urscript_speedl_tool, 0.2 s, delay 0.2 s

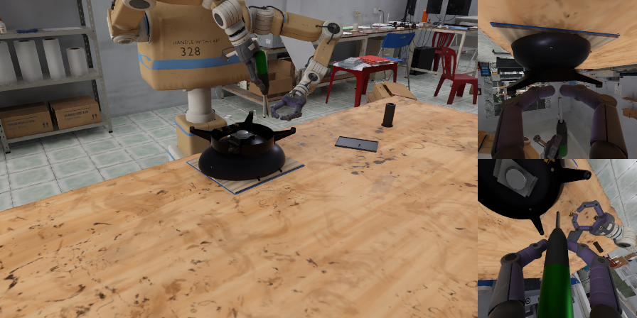R 75 275 1136, 46 88 14, 24 -27 93, 26, tips 0 -22 146, 0 21 146. L 141 429 1228, -57 38 -73, 79 0 -61, 6, tips 0 11 131, 0 -11 131. Base. Camera 542, 0 43 90, 100 0 0

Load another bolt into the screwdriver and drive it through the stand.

speedl(in_tool([0.038, -0.153, -0.071, 0.15, 0.17, -0.51]), a=5) # right
rq_move(231) # right
set_thumb([0.000, 0.000, 0.000]) # right
set_index([0.000, 0.000, 0.000]) # right
speedl(in_tool([0.000, 0.000, 0.000, 0.00, 0.00, 0.00]), a=5) # left
rq_move(243) # left
set_thumb([0.000, 0.000, 0.000]) # left
set_index([0.000, 0.000, 0.000]) # left
set_base([0.000, 0.000, 0.00])
